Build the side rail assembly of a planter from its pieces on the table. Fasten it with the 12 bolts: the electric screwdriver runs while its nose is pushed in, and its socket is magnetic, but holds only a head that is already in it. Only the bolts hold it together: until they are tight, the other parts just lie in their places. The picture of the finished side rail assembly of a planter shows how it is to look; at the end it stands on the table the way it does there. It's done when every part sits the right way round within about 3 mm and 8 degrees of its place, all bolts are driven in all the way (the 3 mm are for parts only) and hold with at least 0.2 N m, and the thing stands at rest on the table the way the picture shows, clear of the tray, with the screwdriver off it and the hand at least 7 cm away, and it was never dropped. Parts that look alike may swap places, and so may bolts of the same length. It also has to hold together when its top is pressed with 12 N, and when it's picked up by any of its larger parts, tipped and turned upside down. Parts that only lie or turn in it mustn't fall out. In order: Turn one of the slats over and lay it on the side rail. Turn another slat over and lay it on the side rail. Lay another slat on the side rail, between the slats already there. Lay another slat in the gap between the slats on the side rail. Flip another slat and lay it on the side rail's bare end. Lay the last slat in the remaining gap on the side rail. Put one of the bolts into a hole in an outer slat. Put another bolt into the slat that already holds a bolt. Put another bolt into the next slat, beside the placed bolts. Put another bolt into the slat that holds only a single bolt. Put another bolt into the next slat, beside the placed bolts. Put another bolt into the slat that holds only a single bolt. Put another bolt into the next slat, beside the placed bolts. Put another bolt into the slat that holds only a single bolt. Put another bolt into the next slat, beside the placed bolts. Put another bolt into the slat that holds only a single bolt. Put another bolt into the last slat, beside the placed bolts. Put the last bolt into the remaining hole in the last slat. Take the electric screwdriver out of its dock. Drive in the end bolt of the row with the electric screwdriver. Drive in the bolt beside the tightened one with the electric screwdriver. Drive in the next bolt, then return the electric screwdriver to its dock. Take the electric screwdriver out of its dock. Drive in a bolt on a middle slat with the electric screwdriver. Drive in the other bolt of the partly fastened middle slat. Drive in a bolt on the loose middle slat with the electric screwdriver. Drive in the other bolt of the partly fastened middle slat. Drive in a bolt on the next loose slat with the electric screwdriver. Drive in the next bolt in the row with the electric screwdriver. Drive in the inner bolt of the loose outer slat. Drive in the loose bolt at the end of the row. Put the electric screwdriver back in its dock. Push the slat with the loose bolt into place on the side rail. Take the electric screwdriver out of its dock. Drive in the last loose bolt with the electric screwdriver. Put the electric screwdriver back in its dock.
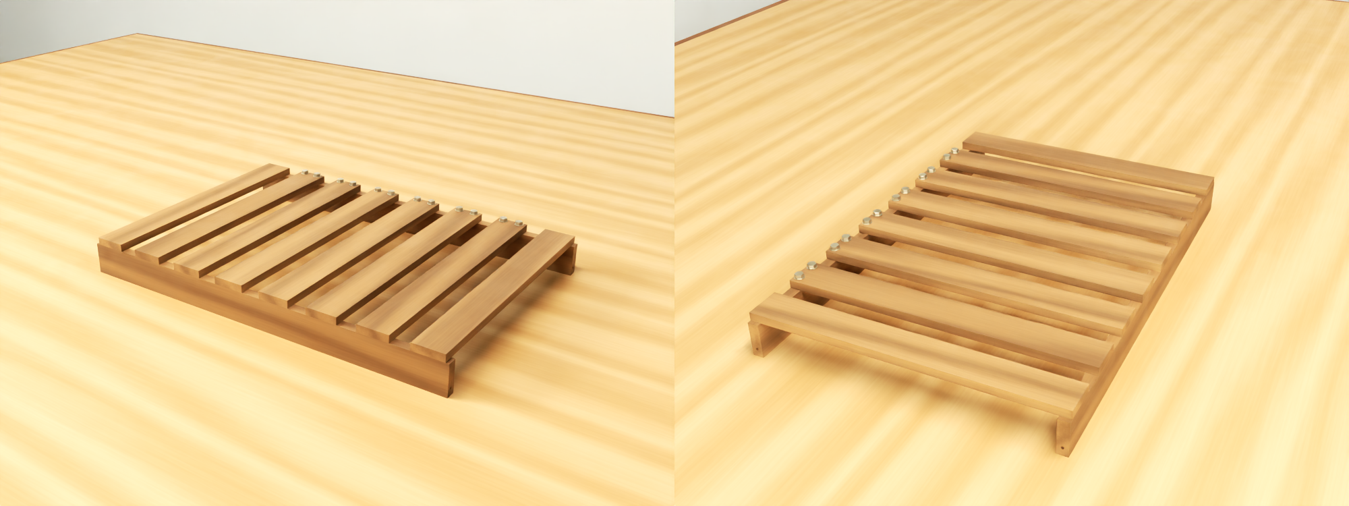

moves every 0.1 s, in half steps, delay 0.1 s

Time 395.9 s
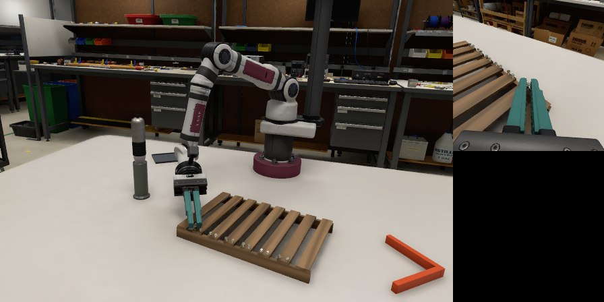C518 R488597411518535408402500480006

R497504500500500500506
hold
hold
R500494500
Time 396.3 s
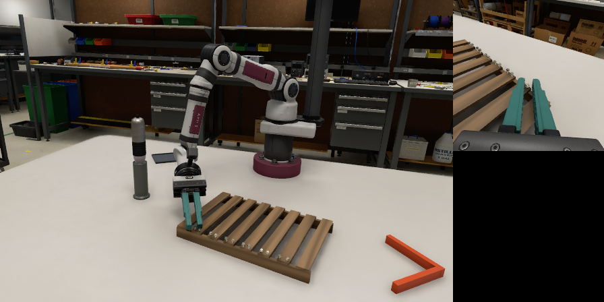C518 R487598411519535408402500480012

R500478500
R500458500500500500540
R501434501500500500540
R500416503501500504540
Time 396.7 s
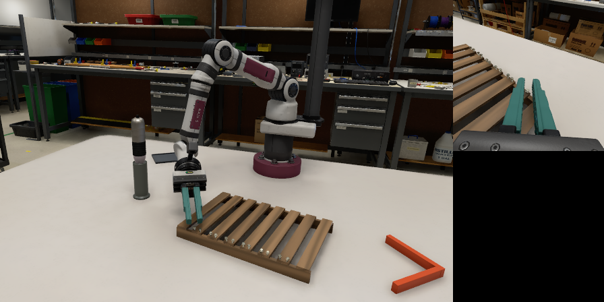C518 R487591411518535408402500480014

R496402504502498510540
R490394510503496517527
R485398519506496525500
R478404526510494535500
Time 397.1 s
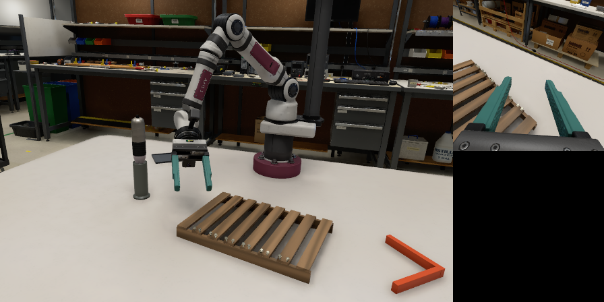C518 R486569413515539409403490479062

R471414536515490548500
R464424546519486555500
R458434552521482556500
R456444554525478558500
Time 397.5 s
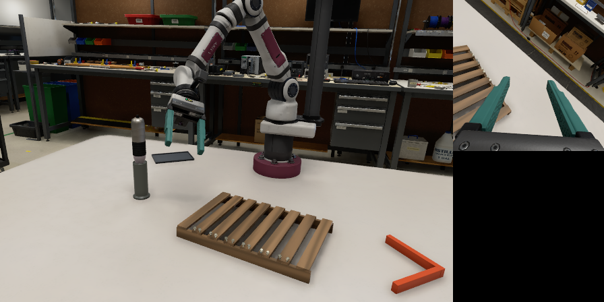C518 R479551422505553416414459468062

R457456553528476555500
R457464553530474552500
R458470552532472550500
R457476550535470548500
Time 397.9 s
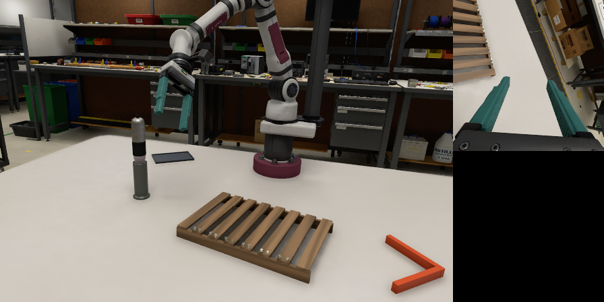C518 R470542434495570429444439444062

R456482552537466545500
R454486553539464540500
R454492553540462536500
R456498554540460533500
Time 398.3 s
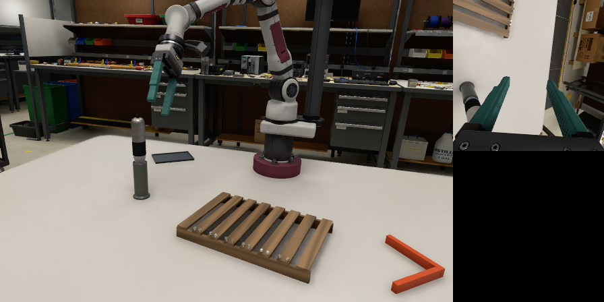C518 R460538445487584447482445418062

R457502556541456529500
R457506556544454523500
R457512556544454521500
R457524553541454515500
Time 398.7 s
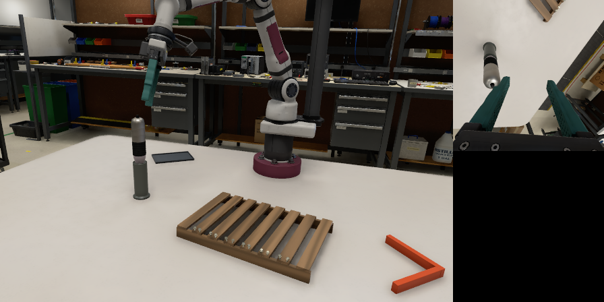C518 R451538457483594470521473406062

R458540552540458508500
R467556543531466505500
R483574526518480504500
R497586511510492501500
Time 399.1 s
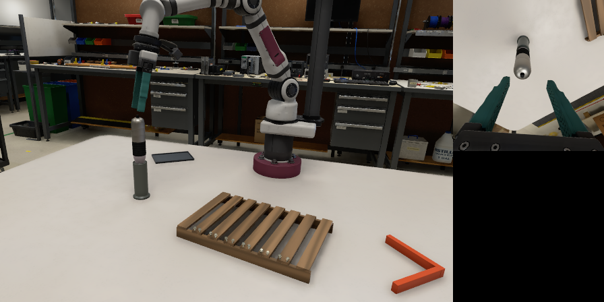C518 R443548467484598488549498413062

R501586504
R500578503500500500500
R500564500
R499550499
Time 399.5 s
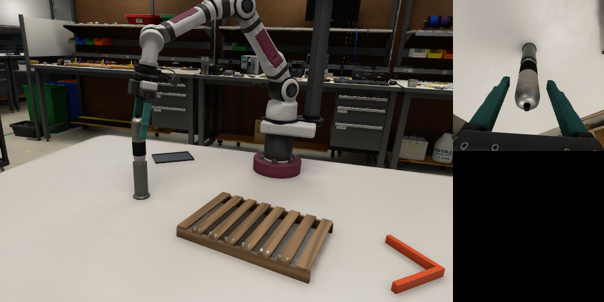C518 R444567467484598491550500414062

R499534499
R500518500
R500508500
hold
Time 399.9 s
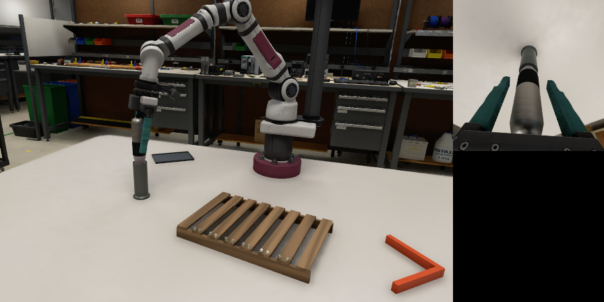C518 R443572467484598491550500414062

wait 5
R500500500500500500460
R499500499500500500460
R497502500500500500460
R499502501500500500462
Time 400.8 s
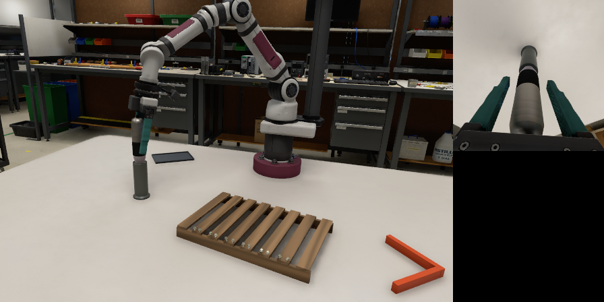C518 R443573467484598491550500414051

hold
hold
R500500500500500500490
R500500500500500500490
R500500500500500500490
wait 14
R500498500
R500486500
R497468500
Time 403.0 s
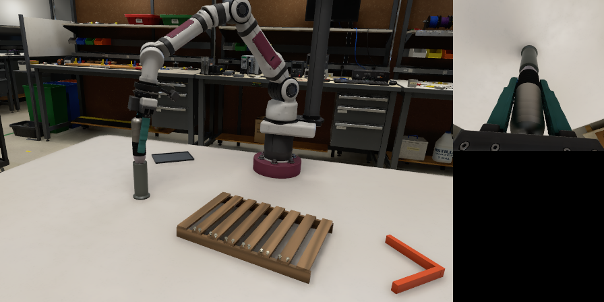C518 R443573467484598490550500414036

R497442500
R499420499
R497416497
R499420496
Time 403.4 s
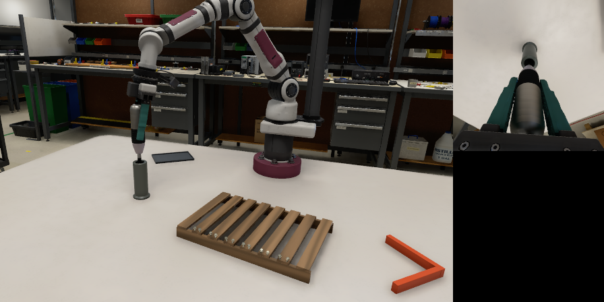C518 R443559467484598490550500414036

R501430496
R504442496500498500500
R521460484500488500500
R541476467500478500500
